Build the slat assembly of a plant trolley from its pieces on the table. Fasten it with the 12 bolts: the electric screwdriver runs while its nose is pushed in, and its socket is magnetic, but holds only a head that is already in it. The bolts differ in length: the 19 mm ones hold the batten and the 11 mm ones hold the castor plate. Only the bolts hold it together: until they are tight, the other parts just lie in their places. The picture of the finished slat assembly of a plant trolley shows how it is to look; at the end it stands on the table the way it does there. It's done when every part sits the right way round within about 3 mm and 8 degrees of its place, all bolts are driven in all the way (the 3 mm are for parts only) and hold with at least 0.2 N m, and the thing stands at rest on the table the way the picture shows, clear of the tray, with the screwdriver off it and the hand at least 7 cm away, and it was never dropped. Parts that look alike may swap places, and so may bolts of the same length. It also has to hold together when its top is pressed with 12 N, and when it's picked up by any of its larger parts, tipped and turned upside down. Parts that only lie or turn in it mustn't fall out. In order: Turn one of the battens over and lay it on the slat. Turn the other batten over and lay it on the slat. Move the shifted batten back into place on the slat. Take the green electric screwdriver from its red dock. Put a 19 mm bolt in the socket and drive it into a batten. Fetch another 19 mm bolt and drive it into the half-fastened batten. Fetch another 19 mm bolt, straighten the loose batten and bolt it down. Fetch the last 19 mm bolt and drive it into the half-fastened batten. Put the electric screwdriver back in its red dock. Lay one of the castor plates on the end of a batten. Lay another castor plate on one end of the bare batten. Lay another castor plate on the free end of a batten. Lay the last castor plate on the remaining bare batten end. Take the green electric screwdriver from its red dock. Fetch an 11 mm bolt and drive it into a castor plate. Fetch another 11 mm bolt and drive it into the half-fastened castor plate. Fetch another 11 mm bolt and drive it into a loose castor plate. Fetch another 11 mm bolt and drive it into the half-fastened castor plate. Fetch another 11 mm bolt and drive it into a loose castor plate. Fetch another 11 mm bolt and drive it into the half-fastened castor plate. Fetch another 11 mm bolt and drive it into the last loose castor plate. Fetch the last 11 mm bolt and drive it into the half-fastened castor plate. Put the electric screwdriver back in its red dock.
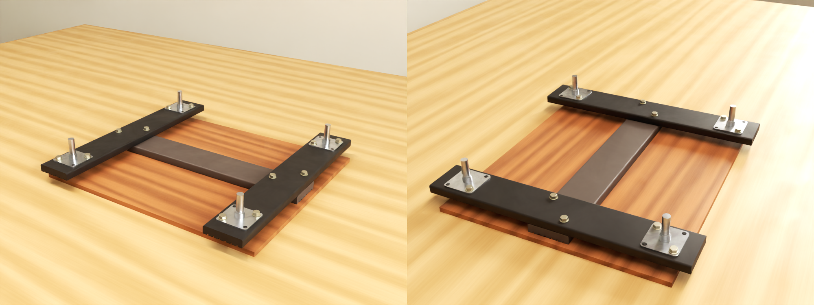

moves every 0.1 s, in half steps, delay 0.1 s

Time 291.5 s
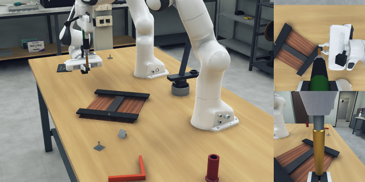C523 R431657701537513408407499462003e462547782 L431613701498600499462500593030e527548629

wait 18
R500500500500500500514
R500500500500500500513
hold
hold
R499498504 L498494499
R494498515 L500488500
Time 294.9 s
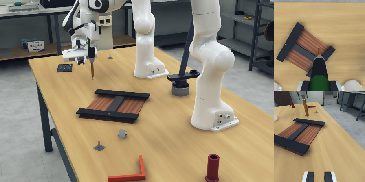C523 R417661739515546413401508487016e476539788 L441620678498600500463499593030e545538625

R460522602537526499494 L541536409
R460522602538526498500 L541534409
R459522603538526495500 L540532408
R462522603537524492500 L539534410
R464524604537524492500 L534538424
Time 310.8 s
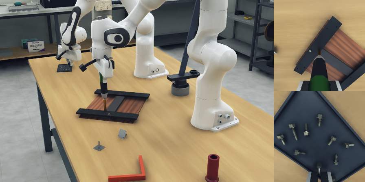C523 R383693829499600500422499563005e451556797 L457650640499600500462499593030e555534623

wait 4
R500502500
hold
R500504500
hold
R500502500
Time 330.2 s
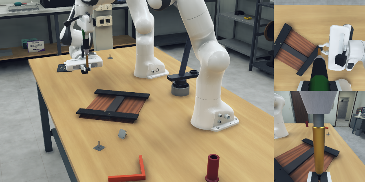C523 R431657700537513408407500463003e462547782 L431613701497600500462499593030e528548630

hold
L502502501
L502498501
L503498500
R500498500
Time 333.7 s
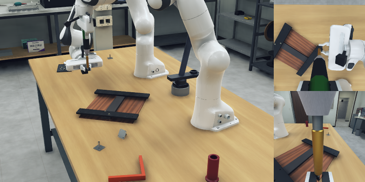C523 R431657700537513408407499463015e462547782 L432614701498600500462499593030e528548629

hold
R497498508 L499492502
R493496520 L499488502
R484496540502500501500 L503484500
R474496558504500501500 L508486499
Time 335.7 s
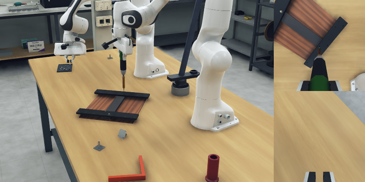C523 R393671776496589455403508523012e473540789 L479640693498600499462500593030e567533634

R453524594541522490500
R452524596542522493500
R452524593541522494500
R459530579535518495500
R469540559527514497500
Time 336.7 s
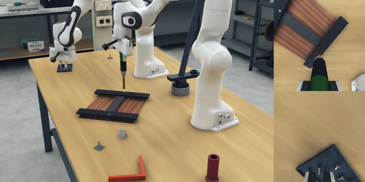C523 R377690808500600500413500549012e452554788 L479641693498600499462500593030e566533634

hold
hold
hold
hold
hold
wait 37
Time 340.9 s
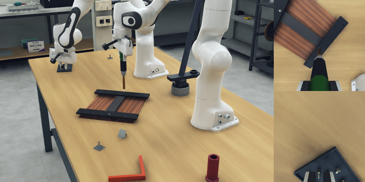C523 R377691807500600500413500549012e451556788 L479641693498600499462500593030e566533634

hold
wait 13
L500502500
L497510500
L497514500499500502500
L500510500
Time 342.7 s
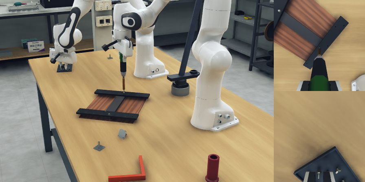C523 R377691807500600500413500549012e451556788 L478643693498600499462500593030e565533634

L500502500
hold
hold
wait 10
L500504500
L500510500
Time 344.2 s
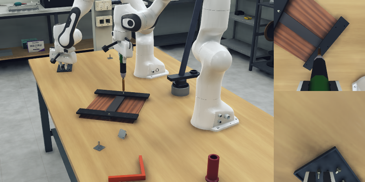C523 R377691807500600500413500549012e451556788 L478644693497600499462500593030e563534634

L500514500
L500512500
L500510500
L500510500
L500510500
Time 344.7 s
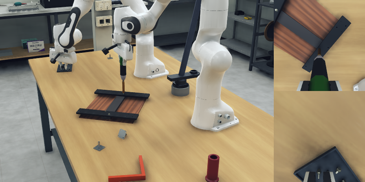C523 R377691807500600500413500549012e451556788 L478647693498600499462500593030e560534633

L500512500
hold
hold
hold
L500502500500500500500
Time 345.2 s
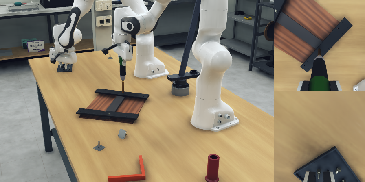C523 R377691807500600500413500549012e451556788 L478648693497600499462500593030e559534633

hold
hold
hold
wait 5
L501506498
hold
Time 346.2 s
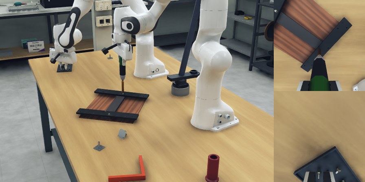C523 R377691807500600500413500549012e451556788 L478647693497600499462500593030e560534633

L501508498
hold
hold
L501508498
hold
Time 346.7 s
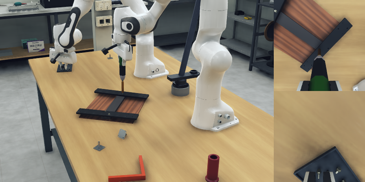C523 R377691807500600500413500549012e451556788 L477648693496600499462500593030e559534633

hold
hold
hold
hold
L504508498
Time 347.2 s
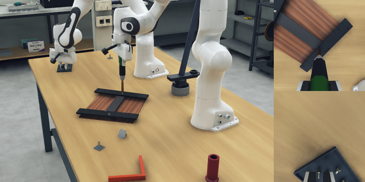C523 R377691807500600500413500549012e451556788 L477648693496600499462500593030e559534633

hold
L504510498
hold
hold
hold
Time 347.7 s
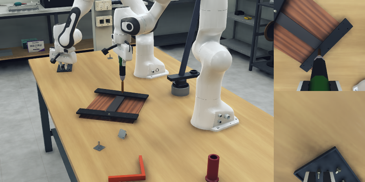C523 R377691807500600500413500549012e451556788 L477648693496600499462499593030e559534633

hold
hold
hold
hold
hold
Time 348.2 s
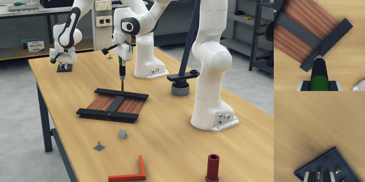C523 R377691807500600500413500549012e451556788 L477648693496600499462499593030e559534633

hold
hold
hold
hold
hold
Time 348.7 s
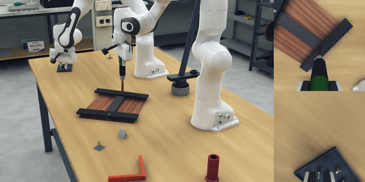C523 R377691807500600500413500549012e451556788 L477648693496600499462499593030e559534633

hold
hold
hold
hold
L503502500
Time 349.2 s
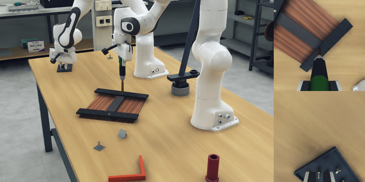C523 R377691807500600500413500549012e451556788 L477648693496600499462499593030e559534633

L503492500
L503482500
L501476498
L500472500
L500476500
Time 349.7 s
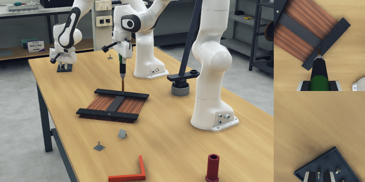C523 R377691807500600500413500549012e451556788 L478644693497600499462500593030e562534634

hold
hold
L500498500
hold
hold
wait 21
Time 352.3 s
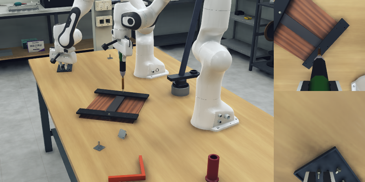C523 R377691807500600500413500549012e451556788 L478642693497600499462500593030e565533634

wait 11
R500494500 L500492500
R500482500 L500482497
R502466497500498500500 L494474481
R507452490500496500540 L488474458
R521448473500488500540 L482478431
R542456454500478500540 L476484412
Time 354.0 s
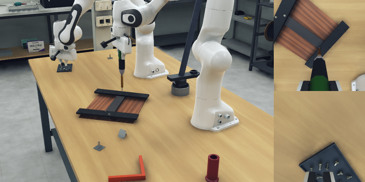C523 R377685806500600500412500547012e456551788 L477638688497600499462500593030e569533635

R558474435500470500539 L471488399500498497500
R566488424501466498500 L470488396
R571498420501464498500 L470488396
R569502419498462499500 L470488396500500500500
R568502421498462499500 L470488396
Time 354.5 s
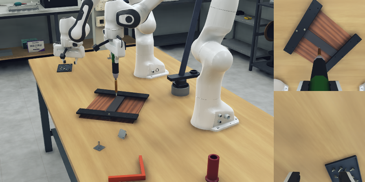C523 R393678789499600501402499521062e469542784 L469634662498600499462500593030e574532633

R567502422500462500500 L470488396
R570502422501464498500 L472490397
R570500422500464497500 L473490396498500499500
R570498422498462499500 L472490397
R570500422498462499500 L470490396
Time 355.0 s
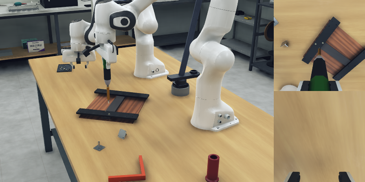C523 R411679768499600500401499486062e479538780 L461632634499600500463500593030e571532629

R571502420500464500500 L472490397501498498500
R571502420500464500500 L472488397
R571500420500462497500 L470488396
R571500420500462497500 L471488394
R569500419498464499500 L476488402
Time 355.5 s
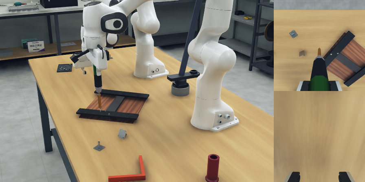C523 R430679746499600500412500452062e487535776 L453629606500600500462500593030e563533622

R570500422498464499500 L478490416
R568500421500462500500 L483492437498500499500
R569502419500462500500 L489496460
R569502419498462499500 L492496480
R569502419498462499500 L497498493
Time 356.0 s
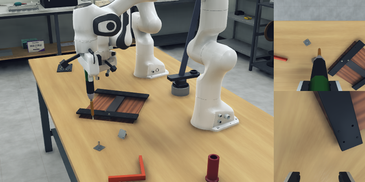C523 R449679724499600501434500425062e492535771 L448627586500600500462500593030e556534615

R569500419498462499500
R569500419498464499500
R560506428498468499500
R546516444501476498500
R529522466498484499500 L500498500
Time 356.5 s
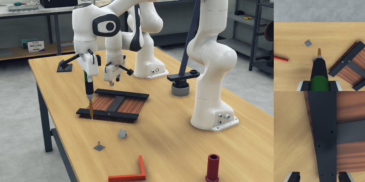C523 R468679703499600500464500407062e493537764 L448627585500600500462500593030e556534615

R512522486
R502516497
R498508499
R498502499500500500500
hold
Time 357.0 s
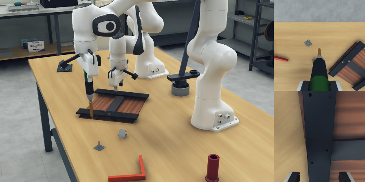C523 R472684699500600499470499405062e490539758 L448627585500600500462500593030e556534615

hold
hold
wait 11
R500504500
R500510503
R500516503
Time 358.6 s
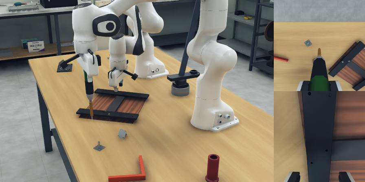C523 R471684699499600500470499404062e489540758 L448627585500600500462500593030e556534615

R499520502500502500500
R500520500
R499520502
R500516500
R500516500
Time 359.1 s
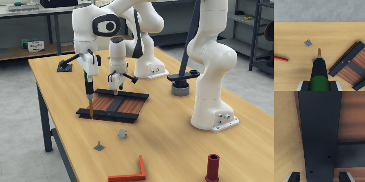C523 R471689699500600500470500405062e486542754 L448627585500600500462500593030e556534615

R501512498e487508491
hold
R500502500
hold
R500500500500500500460
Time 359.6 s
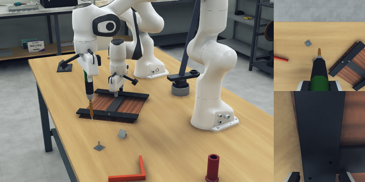C523 R471692699499600500470499405062e484544751 L448627585500600500462500593030e556534615

R500500500500500500460
R500500500500500500460
R500500500500500500460
R500500500500500500490
R500500500500500500490
R500500500500500500490
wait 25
R500498500
R498488499
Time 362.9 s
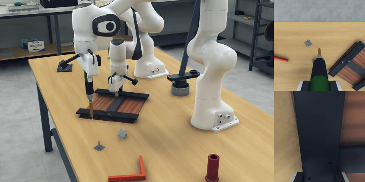C523 R472692699499600500470499405047e484544751 L448627585500600500462500593030e556534615

R500476503
R504464515500498500500
R513460534500496500500
R520466558500492500500
R523484572501492498500
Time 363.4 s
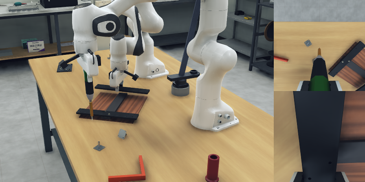C523 R473685702499600499471499404047e489539759 L448627585500600500462500593030e556534615

R515508555501494498500
R510526531
R505528513 L500498500
R502522504500498500500
R500512500
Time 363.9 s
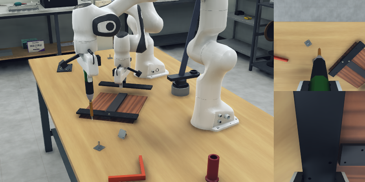C523 R477686714500600500475500403047e491538762 L448627585500600500462500593030e556534615

L500498500
R500500500
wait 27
R500500497
R497500490
R494502481
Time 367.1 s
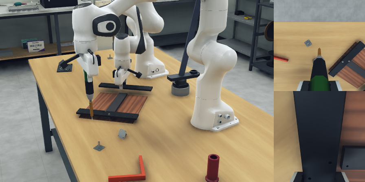C523 R476688714499600499476499403047e490539760 L448627585500600500462500593030e556534615

R490502466500502500500
R489504453
R486504446497502500500
R487502449
R489500460
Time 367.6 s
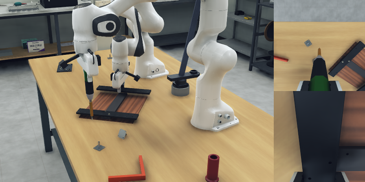C523 R474689704499600499475499403047e487541755 L448627585500600500462500593030e556534615

R494500474
R496500488
hold
hold
hold
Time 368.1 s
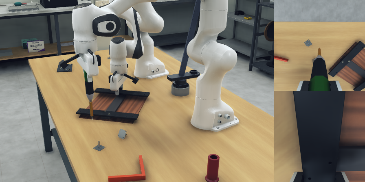C523 R472689698499600499475498403047e485543753 L448627585500600500462500593030e556534615

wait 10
R500500500
R501502498
R501508498
R502514501
R500512503
hold
